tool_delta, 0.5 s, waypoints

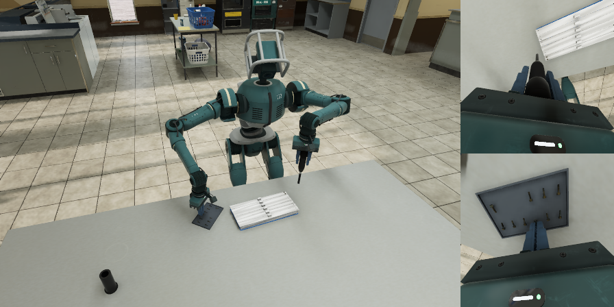R -141 977 914, -1 100 0, -41 0 -91, 2. L 328 734 995, 0 100 0, -97 0 24, 35. Base. Camera 999, 0 57 82, 100 0 0

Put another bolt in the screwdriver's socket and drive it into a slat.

R624419462533551471498 L500500499500500500465 B500500500
